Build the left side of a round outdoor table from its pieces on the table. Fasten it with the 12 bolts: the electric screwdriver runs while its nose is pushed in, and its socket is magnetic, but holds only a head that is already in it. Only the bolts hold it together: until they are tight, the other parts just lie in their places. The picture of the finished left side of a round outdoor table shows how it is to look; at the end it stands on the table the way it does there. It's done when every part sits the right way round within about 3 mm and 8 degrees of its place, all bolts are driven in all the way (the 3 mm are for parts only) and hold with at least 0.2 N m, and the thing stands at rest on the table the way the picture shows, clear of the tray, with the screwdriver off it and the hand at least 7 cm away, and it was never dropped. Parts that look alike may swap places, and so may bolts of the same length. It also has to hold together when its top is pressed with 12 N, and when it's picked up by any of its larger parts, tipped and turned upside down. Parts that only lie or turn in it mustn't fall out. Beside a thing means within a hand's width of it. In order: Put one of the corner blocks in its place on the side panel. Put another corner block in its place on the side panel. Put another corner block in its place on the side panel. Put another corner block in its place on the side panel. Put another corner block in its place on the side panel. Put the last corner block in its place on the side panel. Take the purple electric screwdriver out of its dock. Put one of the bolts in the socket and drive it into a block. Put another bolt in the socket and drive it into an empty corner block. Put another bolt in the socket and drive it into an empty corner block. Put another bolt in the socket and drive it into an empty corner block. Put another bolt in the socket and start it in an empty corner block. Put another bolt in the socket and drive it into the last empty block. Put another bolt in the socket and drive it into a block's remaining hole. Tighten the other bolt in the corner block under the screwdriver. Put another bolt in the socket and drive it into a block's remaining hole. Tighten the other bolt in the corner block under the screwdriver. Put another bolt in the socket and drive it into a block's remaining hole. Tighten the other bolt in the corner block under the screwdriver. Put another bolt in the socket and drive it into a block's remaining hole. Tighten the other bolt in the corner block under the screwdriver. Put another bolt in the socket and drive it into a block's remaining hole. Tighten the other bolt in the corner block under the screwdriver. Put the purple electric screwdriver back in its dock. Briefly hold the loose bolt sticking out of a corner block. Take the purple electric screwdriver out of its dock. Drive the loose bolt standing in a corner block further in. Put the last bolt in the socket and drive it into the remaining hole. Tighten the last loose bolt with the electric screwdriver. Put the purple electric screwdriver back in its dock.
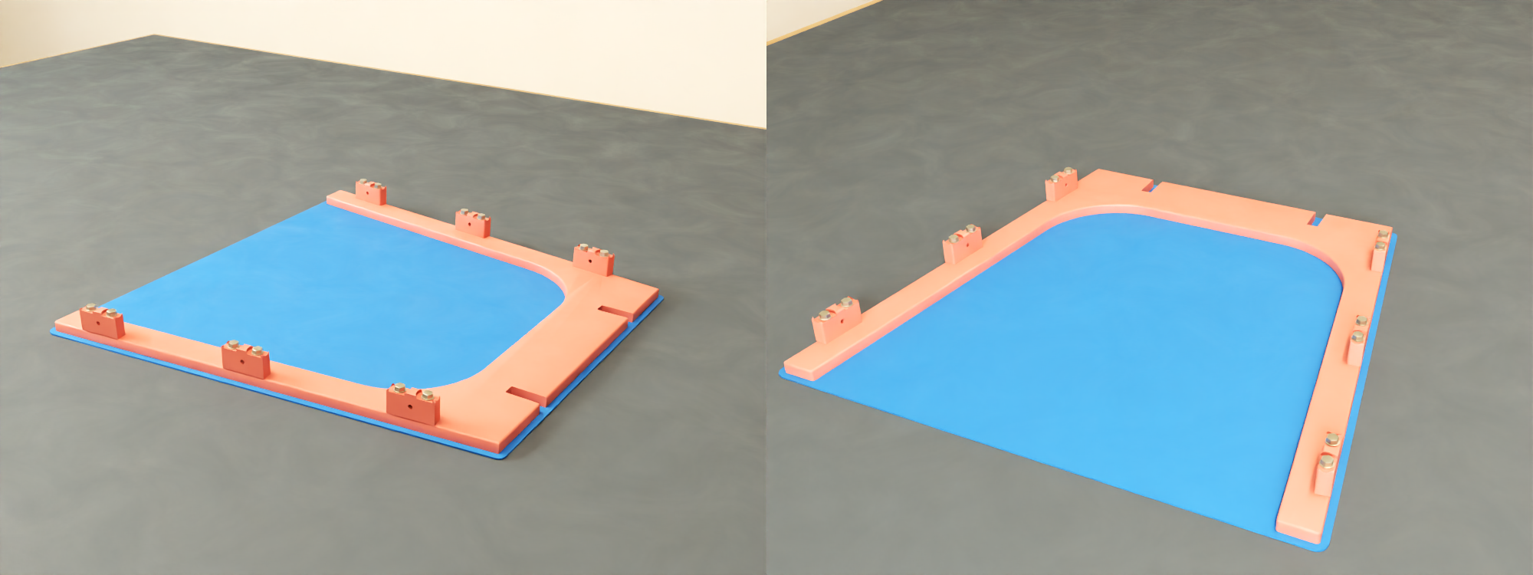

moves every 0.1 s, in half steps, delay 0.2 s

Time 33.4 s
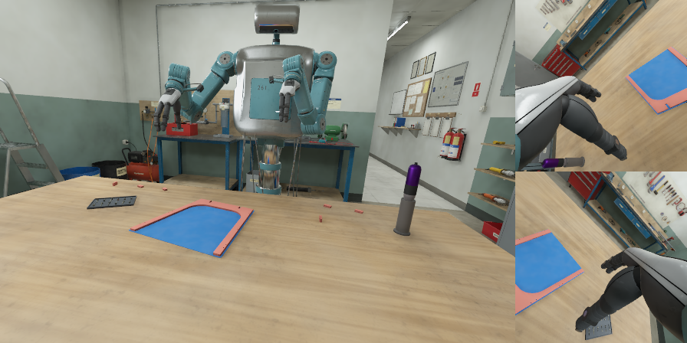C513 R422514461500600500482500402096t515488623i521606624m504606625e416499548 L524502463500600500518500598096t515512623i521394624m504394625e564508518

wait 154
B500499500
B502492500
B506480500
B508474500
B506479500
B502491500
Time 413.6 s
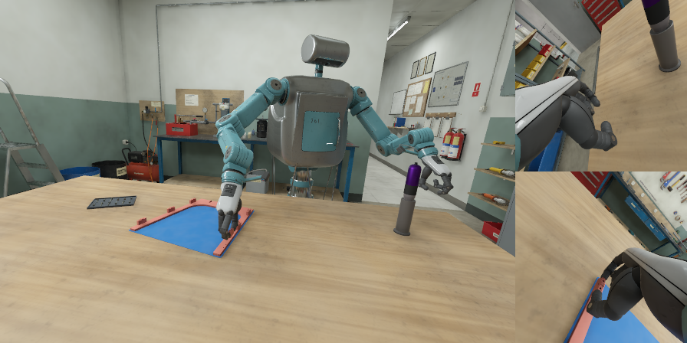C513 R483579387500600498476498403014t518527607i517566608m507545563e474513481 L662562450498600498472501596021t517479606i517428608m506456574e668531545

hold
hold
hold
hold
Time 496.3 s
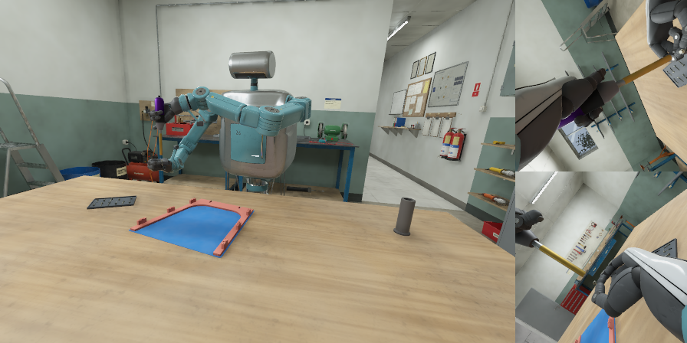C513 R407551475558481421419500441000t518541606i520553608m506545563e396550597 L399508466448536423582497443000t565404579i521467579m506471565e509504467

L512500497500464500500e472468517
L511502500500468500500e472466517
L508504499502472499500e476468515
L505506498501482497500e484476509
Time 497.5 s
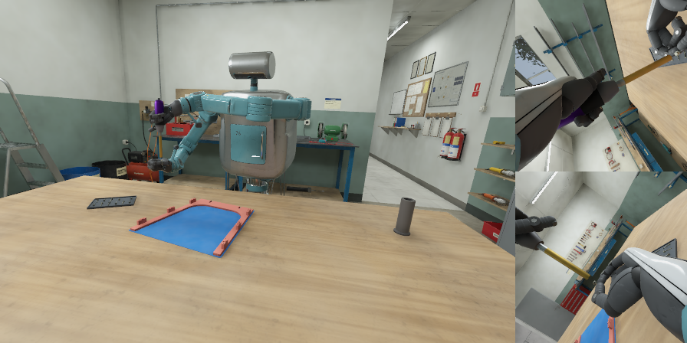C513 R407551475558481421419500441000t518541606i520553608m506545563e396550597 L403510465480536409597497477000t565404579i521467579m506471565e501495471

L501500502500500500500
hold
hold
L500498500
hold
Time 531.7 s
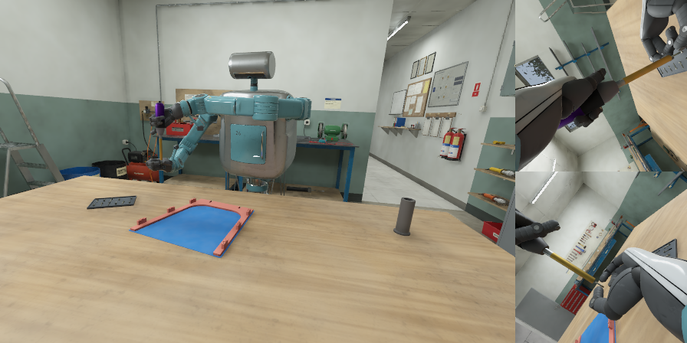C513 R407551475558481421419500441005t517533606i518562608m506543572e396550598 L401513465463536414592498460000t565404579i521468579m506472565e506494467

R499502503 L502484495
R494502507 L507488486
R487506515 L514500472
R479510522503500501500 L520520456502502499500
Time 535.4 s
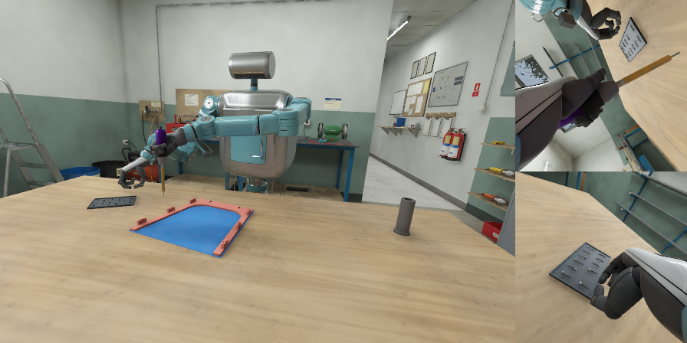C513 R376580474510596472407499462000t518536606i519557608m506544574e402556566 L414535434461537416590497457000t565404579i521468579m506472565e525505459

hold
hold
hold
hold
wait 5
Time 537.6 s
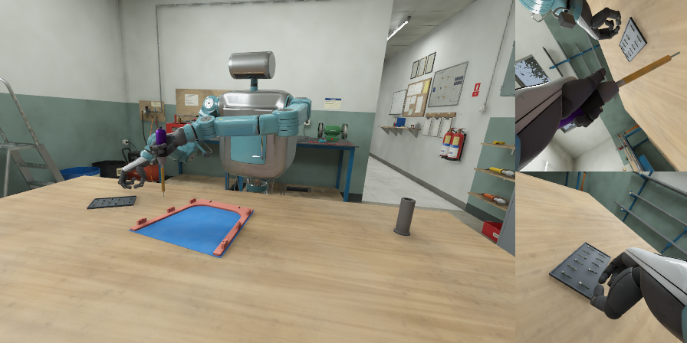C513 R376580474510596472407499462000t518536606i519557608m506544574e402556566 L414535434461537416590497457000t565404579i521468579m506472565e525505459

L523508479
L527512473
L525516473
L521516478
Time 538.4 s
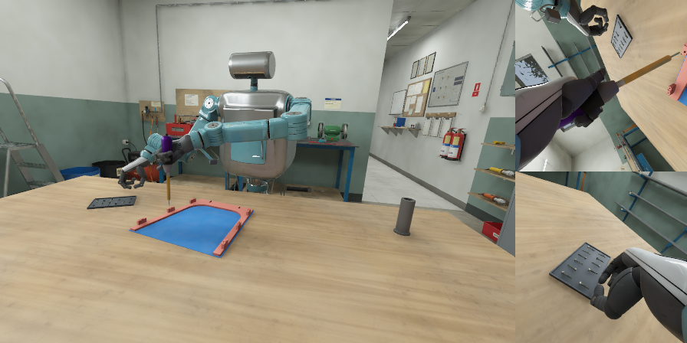C513 R376580474510596472407499462000t518536606i519557608m506544574e402556566 L422540425461537416590497457000t565404579i521468579m506472565e533508458

hold
hold
hold
hold
hold
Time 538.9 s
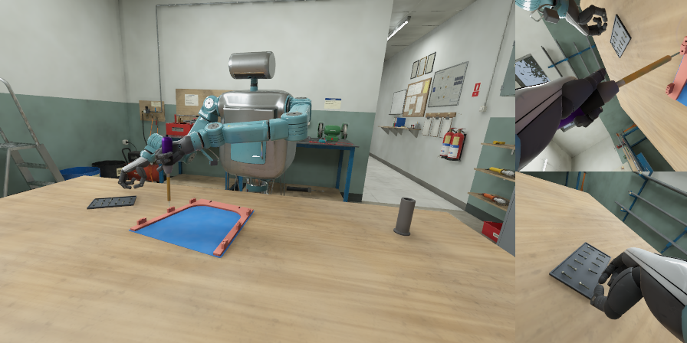C513 R376580474510596472407499462000t518536606i519557608m506544574e402556566 L422541425461537416590497457000t565404579i521468579m506472565e533508458

hold
hold
hold
hold
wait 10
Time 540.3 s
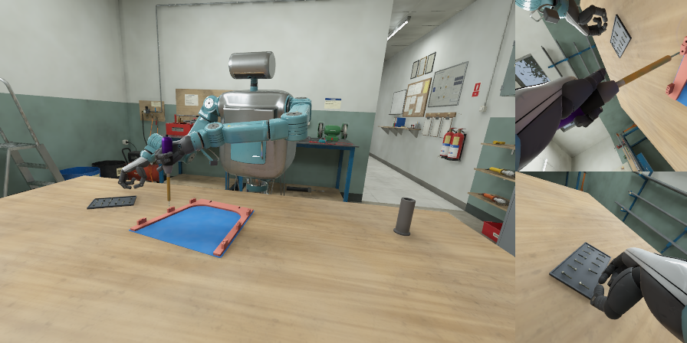C513 R376580474510596472407499462000t518536606i519557608m506544574e402556566 L422541425461537416590497457000t565404579i521468579m506472565e533508458

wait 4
L500500500
L500502500
L498504501
L500506500
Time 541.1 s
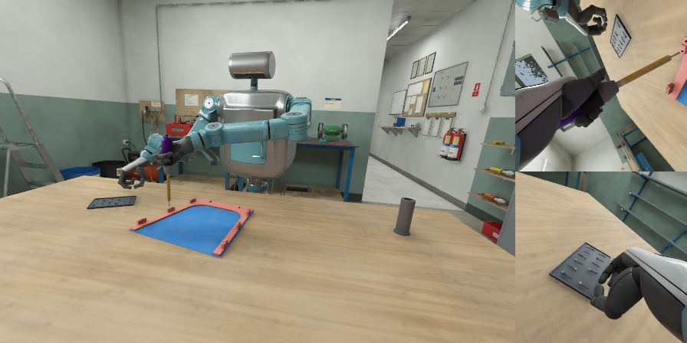C513 R376580474510596472407499462000t518536606i519557608m506544574e402556566 L422541425461537416590497457000t565404579i521468579m506472565e533508458

hold
L502502499
L500502500
hold
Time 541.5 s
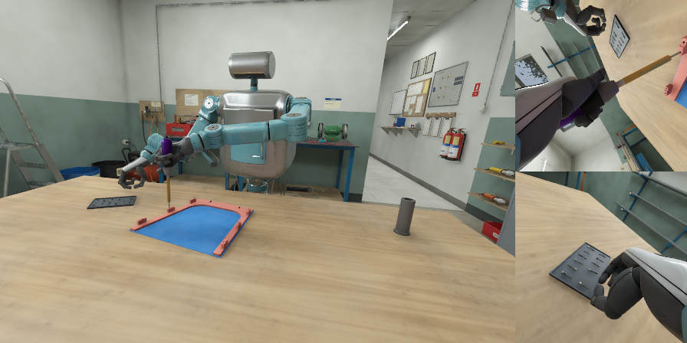C513 R376580474510596472407499462000t518536606i519557608m506544574e402556566 L422542425461537416590497457000t565404579i521468579m506472565e532509458

L501500502
L501500502
hold
L500500500
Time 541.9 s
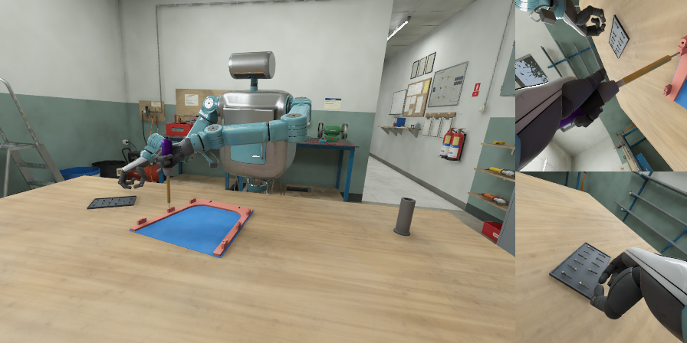C513 R376580474510596472407499462000t518536606i519557608m506544574e402556566 L422543425461537416590497457000t565404579i521468579m506472565e532510458

L500500500
L501502502
L501504502
L500506500
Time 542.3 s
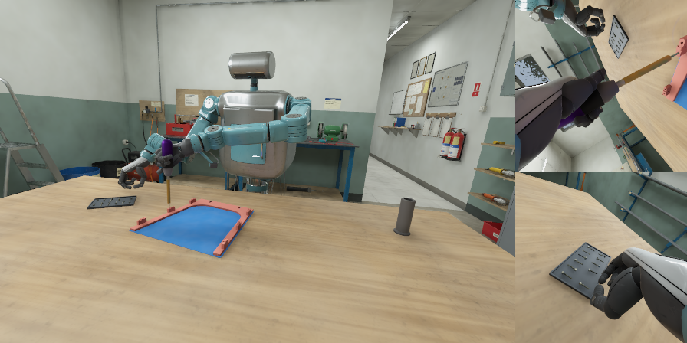C513 R376580474510596472407499462000t518536606i519557608m506544574e402556566 L422543425461537416590497457000t565404579i521468579m506472565e532510458

L500506500
L501508502
L500506500
L499504498
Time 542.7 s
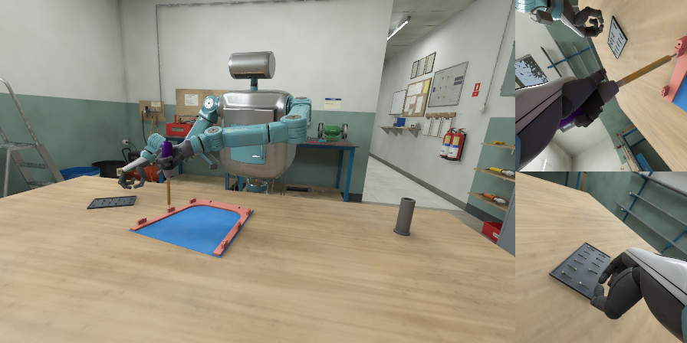C513 R376580474510596472407499462000t518536606i519557608m506544574e402556566 L422545425461537416590497457000t565404579i521468579m506472565e532511458

L499502498
L500502500
hold
L500500500
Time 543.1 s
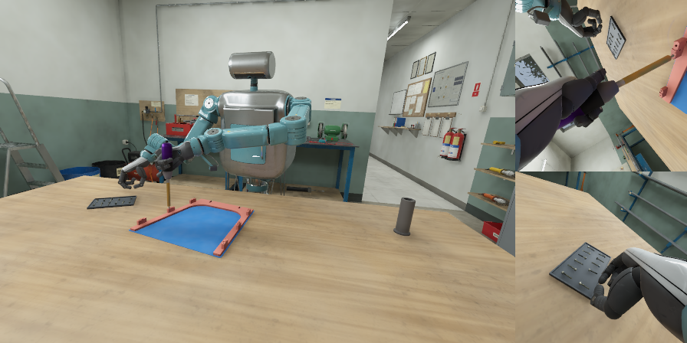C513 R376580474510596472407499462000t518536606i519557608m506544574e402556566 L422546425461537416590497457000t565404579i521468579m506472565e532512459

L502502499
hold
hold
L500498500
hold
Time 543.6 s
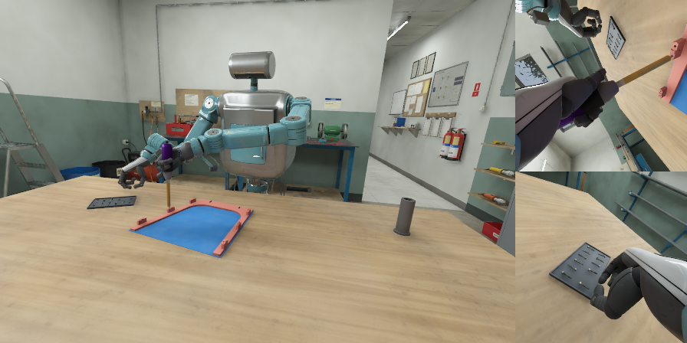C513 R376580474510596472407499462000t518536606i519557608m506544574e402556566 L422546425461537416590497457000t565404579i521468579m506472564e532512459

hold
hold
hold
hold
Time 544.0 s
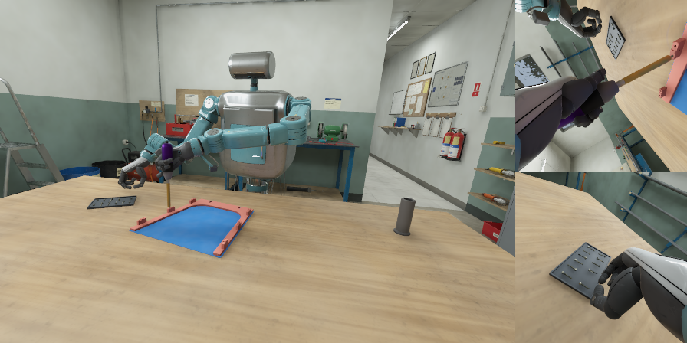C513 R376580474510596472407499462000t518536606i519557608m506544574e402556566 L422546425461537416590497457000t565404579i521468579m506472564e532512459

hold
L501500502
L500504500
L500506500i501500492
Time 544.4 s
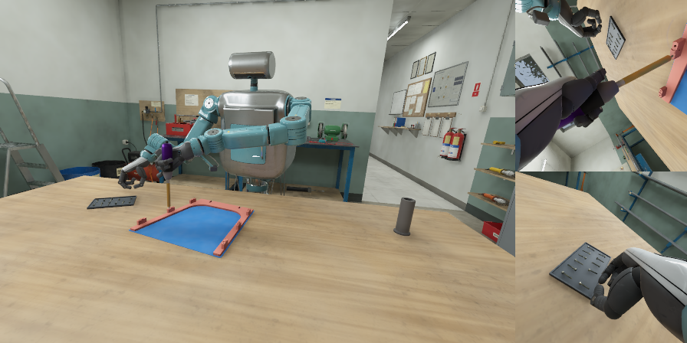C513 R376580474510596472407499462000t518536606i519557608m506544574e402556566 L422546425461537416590497457000t565404579i521468579m506472564e532512459

L500510500
L502512499
L502512499
L502512499
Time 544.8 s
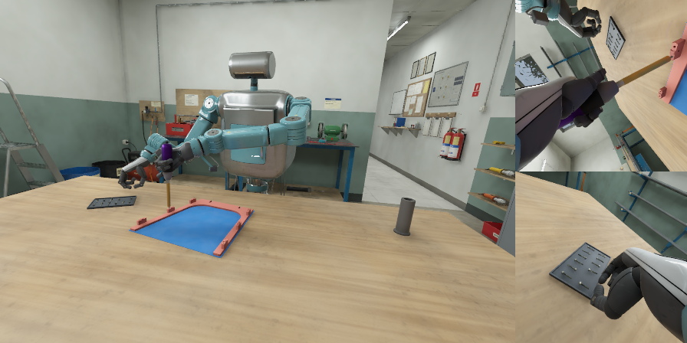C513 R376580474510596472407499462000t518536606i519557608m506544574e402556566 L422546425461538416590497457000t565404579i521468578m506472564e532512459

hold
hold
L501510497i500500492
hold
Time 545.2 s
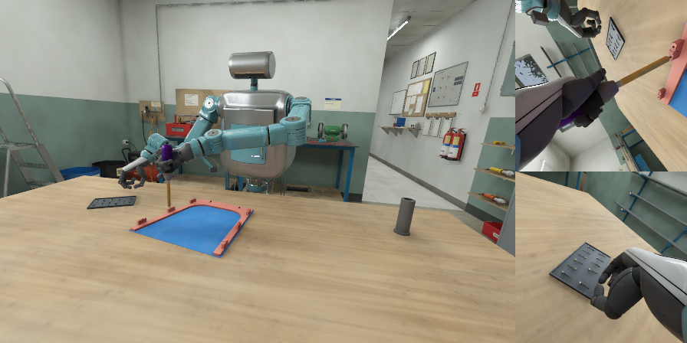C513 R376580474510596472407499462000t518536606i519557608m506544574e402556566 L422547425461538416590497457000t565404579i521468578m506472564e532512459

hold
L500508496
hold
hold
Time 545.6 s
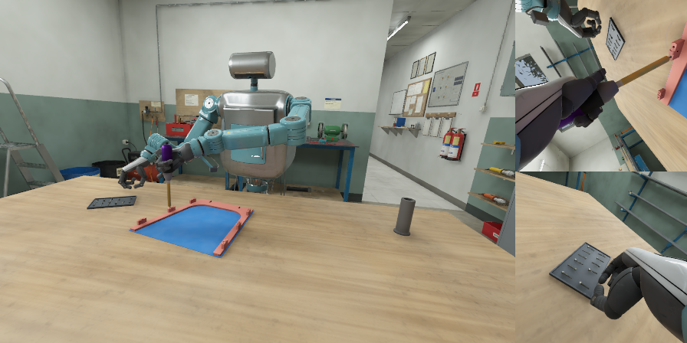C513 R376580474510596472407499462000t518536606i519557608m506544574e402556566 L422547425461539416590497457000t565404579i521468578m505472564e532512459

L499510498
hold
L500508500
hold
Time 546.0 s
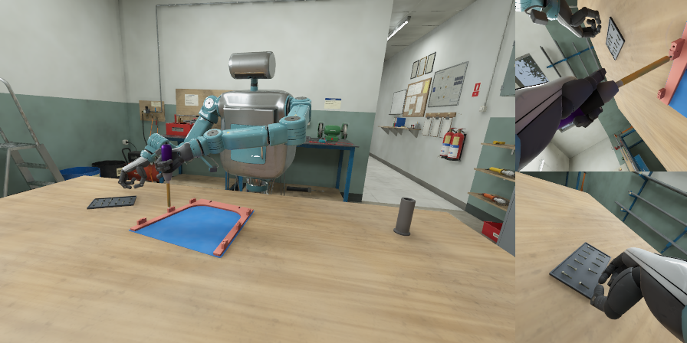C513 R376580474510596472407499462000t518536606i519557608m506544574e402556566 L421547425461539416590497457000t565404579i521468578m505472564e532512459

hold
L502508499
hold
L504510498
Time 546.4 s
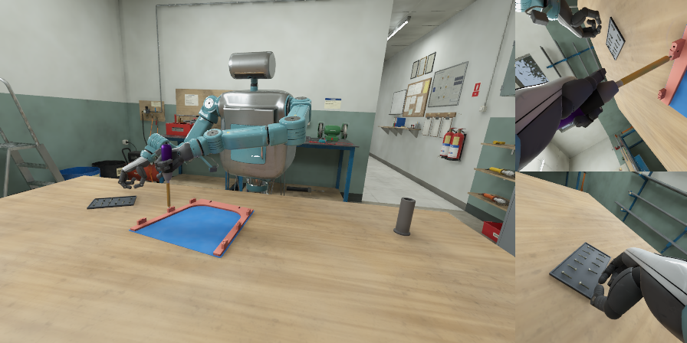C513 R376580474510596472407499462000t518536606i519557608m506544574e402556566 L421547425461539416590497457000t565404579i521468578m505472564e532512459

L505510498
hold
L503510497
hold
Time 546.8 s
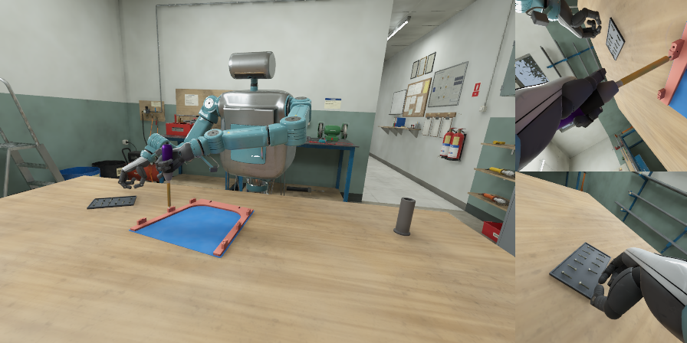C513 R376580474510595472407499462000t518536606i519557608m506544574e402556566 L422547425461538416590497457000t565404579i521468578m505472564e532512459

hold
hold
hold
hold
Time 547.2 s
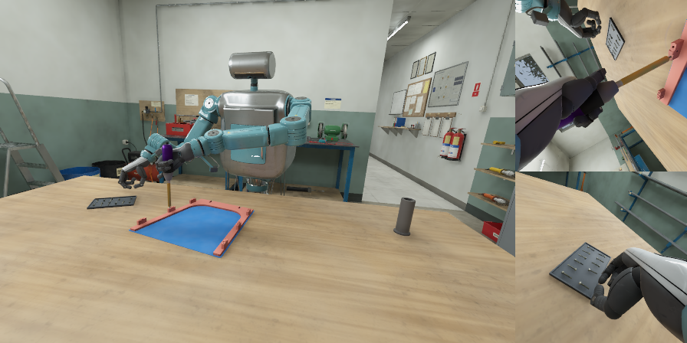C513 R376580474510596472407499462000t518536606i519557608m506544574e402556566 L422547425461538416590497457000t565404579i521468578m505472564e532512459

hold
hold
hold
hold
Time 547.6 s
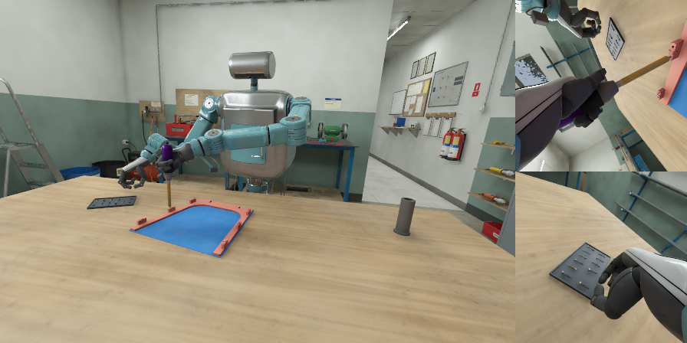C513 R376580474510596472407499462000t518536606i519557608m506544574e402556566 L422547425461539416590497457000t565404579i521468578m505472564e532512459

hold
hold
hold
hold
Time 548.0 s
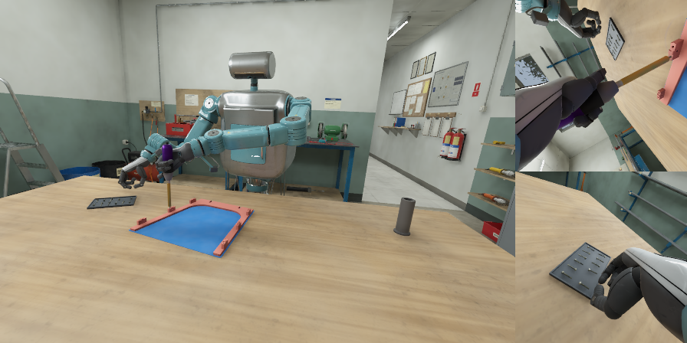C513 R376580474510596472407499462000t518536606i519557608m506544574e402556566 L422547425461539416590497457000t565404579i521468578m505472564e532512459

hold
hold
hold
hold
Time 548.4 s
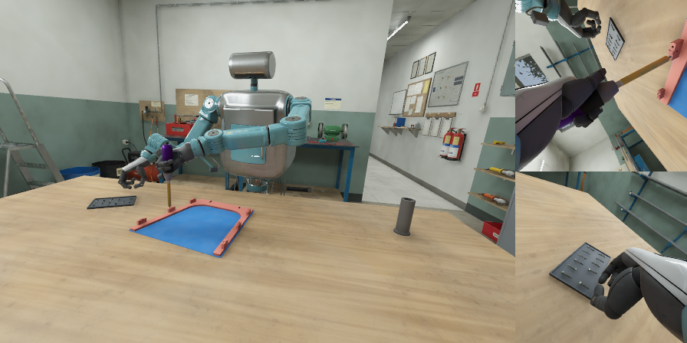C513 R376580474510596472407499462000t518536606i519557608m506544574e402556566 L422547425461538416590497457000t566404579i521468578m505472564e532512459

hold
hold
hold
L500508496
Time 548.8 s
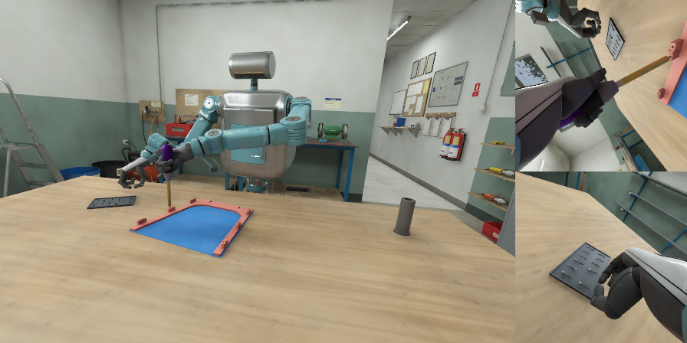C513 R376580474510596472407499462000t518536606i519557608m506544574e402556566 L422547425461538416590497457000t566404579i521468578m505472564e532512459

L499508492
L497508493
L499508494
L500508496
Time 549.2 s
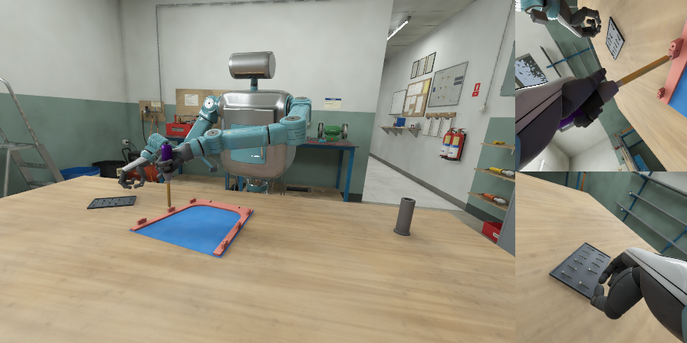C513 R376580474510596472407499462000t518536606i519557608m506544574e402556566 L421547424461539416590497457000t566404579i521468578m505472564e532512459

L498508496
L497508499
Li501500492
L498508501
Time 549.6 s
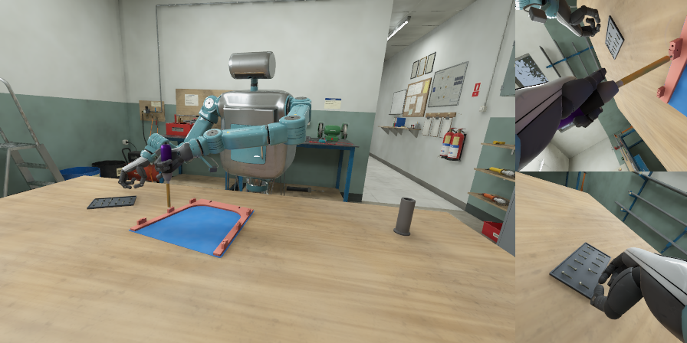C513 R376580474510596472407499462000t518536606i519557608m506544574e402556566 L421547424461539416590496457000t566405579i521468578m505472564e531512459

L499508503
hold
L503508501
hold
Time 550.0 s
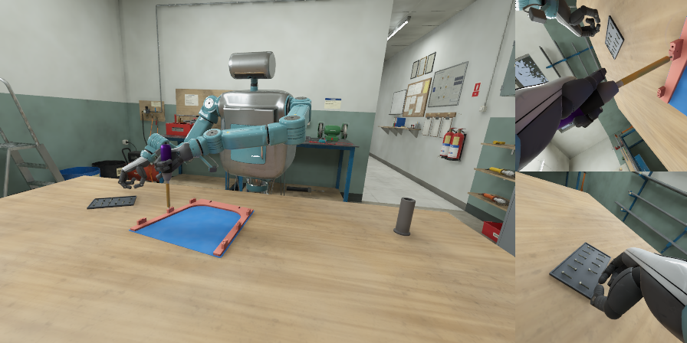C513 R376580474510596472407499462000t518536606i519557608m506544574e402556566 L421547424461538416590496457000t566405579i521468578m505472564e531512459

L502508499
L502508499
hold
L501510497
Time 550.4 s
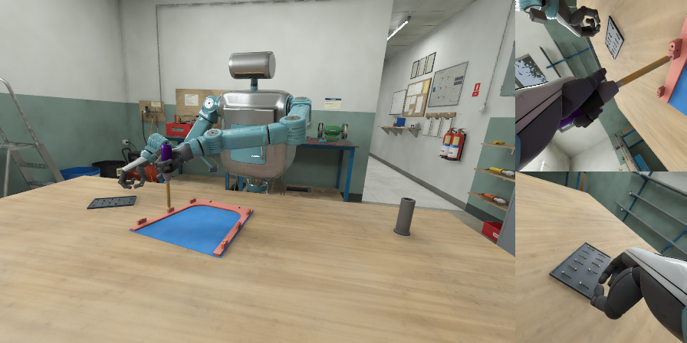C513 R376580474510596472407499462000t518536606i519557608m506544574e402556566 L422547424461538416590496457000t566405579i521468578m505472564e532512459

hold
L499508498
L497508499
Li500500492
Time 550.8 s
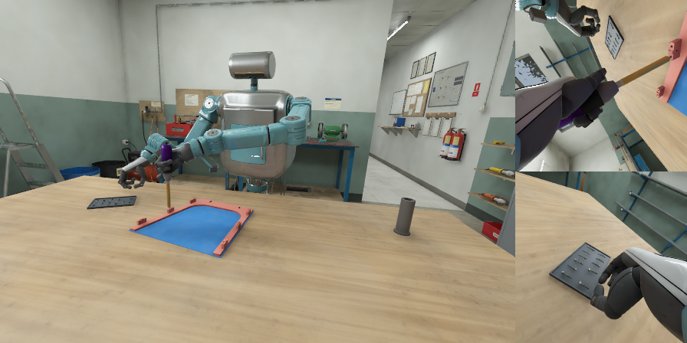C513 R376580474510596472407499462000t518536606i519557608m506544574e402556566 L422547423461538416590497457000t566404579i521469577m505473563e532512459

L498508501
L498508501
L498508501
L498508501
